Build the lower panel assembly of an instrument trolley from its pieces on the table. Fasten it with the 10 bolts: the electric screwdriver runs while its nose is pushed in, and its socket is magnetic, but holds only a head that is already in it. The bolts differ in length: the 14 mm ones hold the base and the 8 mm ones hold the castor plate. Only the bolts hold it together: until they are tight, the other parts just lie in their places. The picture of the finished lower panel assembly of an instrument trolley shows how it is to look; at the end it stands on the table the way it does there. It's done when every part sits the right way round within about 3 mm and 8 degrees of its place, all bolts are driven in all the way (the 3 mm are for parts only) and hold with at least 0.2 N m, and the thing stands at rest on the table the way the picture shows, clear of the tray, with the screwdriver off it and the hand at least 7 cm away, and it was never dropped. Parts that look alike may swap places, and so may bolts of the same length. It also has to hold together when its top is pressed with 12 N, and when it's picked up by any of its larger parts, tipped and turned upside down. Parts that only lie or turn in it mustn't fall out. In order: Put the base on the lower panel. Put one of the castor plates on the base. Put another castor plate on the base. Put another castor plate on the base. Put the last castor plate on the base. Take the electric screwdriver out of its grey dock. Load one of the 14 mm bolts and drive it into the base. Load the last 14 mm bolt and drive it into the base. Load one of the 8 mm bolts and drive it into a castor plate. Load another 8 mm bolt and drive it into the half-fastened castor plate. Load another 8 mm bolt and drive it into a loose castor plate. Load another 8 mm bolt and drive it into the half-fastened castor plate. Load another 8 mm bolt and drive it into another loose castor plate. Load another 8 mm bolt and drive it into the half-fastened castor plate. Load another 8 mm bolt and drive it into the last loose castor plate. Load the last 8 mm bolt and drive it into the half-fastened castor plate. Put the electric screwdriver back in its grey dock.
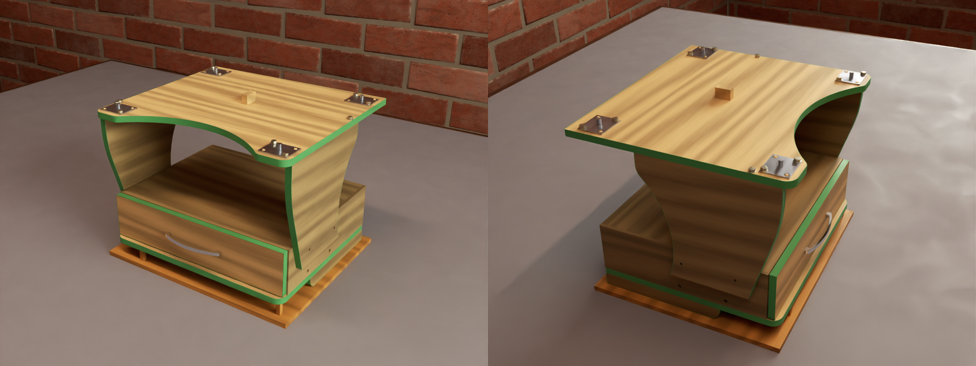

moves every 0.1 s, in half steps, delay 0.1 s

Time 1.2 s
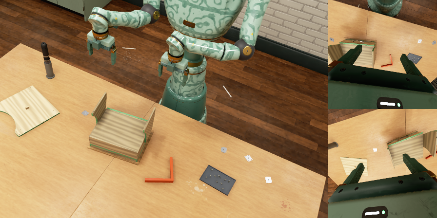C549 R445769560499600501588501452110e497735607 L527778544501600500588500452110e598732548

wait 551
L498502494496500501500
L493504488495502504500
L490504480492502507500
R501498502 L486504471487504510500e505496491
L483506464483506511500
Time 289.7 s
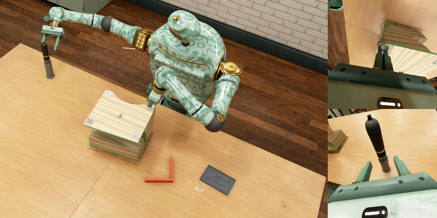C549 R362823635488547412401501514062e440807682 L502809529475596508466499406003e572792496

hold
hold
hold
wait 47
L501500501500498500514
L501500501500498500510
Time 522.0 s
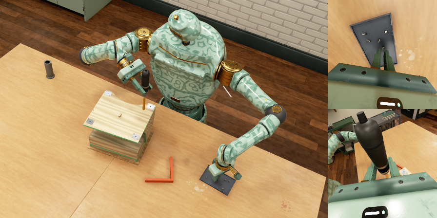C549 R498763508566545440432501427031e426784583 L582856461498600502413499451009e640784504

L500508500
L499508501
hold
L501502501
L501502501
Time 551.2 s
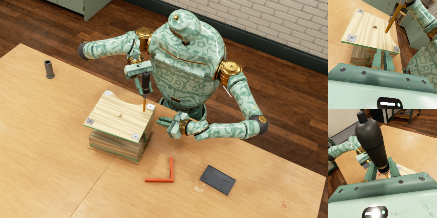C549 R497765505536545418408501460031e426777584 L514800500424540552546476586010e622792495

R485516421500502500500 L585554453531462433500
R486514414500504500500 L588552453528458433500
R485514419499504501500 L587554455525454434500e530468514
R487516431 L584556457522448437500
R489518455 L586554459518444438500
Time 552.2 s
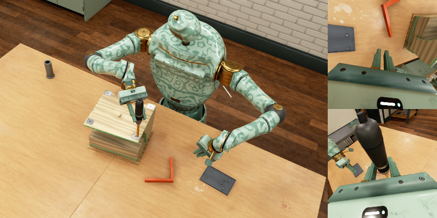C549 R492776478533545417407501463031e433784573 L558829476462589527424454546010e639782503

R501498501 L588550456496430453500
L586548456494430456500e512496508
L581548458490434461500
R500498503 L573546464488442468500
L551544476490460478500
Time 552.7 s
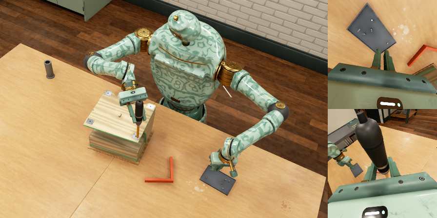C549 R491777478533546417407501463031e433784573 L581842464489599509401490488010e643782506

L530540487492478488500
L511538494495490493500
L503532500
L497520500
L500510500
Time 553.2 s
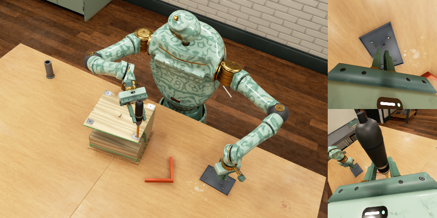C549 R491777478533546417407501463031e433784573 L588853460499600503405500467010e643785506

L500502500
hold
hold
hold
hold
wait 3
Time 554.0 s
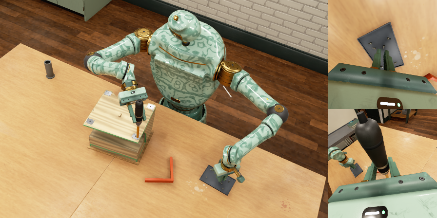C549 R491777478533545417407501463031e433784573 L588855460499600503405500468010e643785505

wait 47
R501498501
R501500501
R501502501
R501502501
R501502501
hold
R500500503
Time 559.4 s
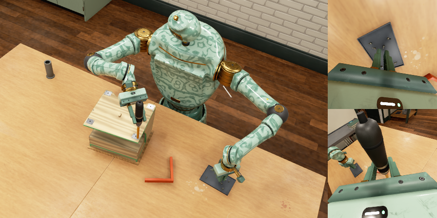C549 R492778478533545417407501463031e433785573 L588855460499600503405500468010e643785505

R500500503
R500500503
R500500503
R500502503
hold
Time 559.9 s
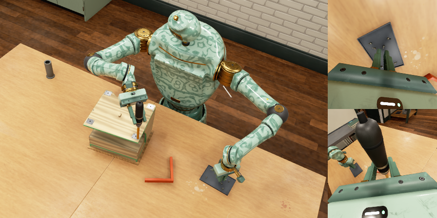C549 R492779478533545417407501463031e433786573 L588855460499600503405500468010e643785505

R500500503
R500500503
hold
hold
hold
R500498503
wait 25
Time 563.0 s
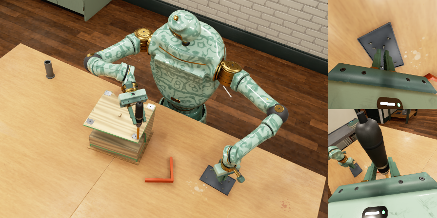C549 R492779478533545417407501463031e433786574 L588855460499600503405500468010e643785505

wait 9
R500502503
R500506503
R499508501
R500508500
R500508500
R500508500
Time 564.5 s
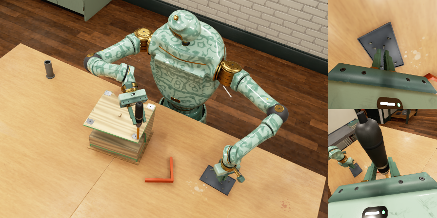C549 R492779478533545417407501463031e433787574 L588854460499600503405500468010e643785505

R500510500
hold
hold
R500508500
hold
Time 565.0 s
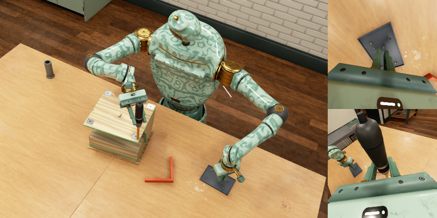C549 R492780478533545417407501463031e432787574 L588854460499600503405500468010e643785505

R500510500
hold
hold
hold
R500510500
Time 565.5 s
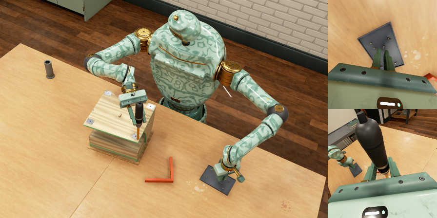C549 R492780478533544417407501463031e432787574 L588854460499600503405500468010e643785505

hold
hold
hold
R500510500
hold
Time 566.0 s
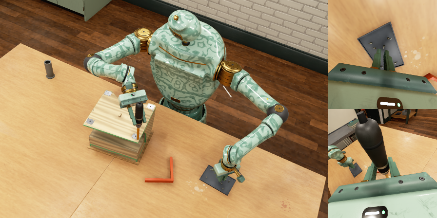C549 R492780478533544417407501463031e432787574 L588854460499600503405500468010e643785505

hold
hold
R500510500
hold
hold
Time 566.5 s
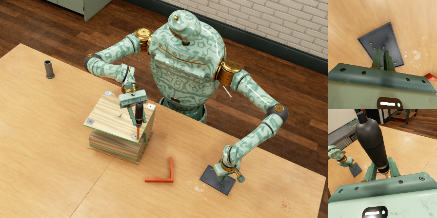C549 R492780478533544417407500463031e432788574 L588854460499600503405500468010e643785505

R500510500
hold
R500510500
hold
hold
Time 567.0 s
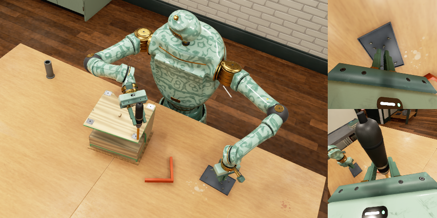C549 R492781478533544417407500463031e432788574 L588854460499600503405500468010e643785505

R500510500
R500512500
hold
R500510500
hold
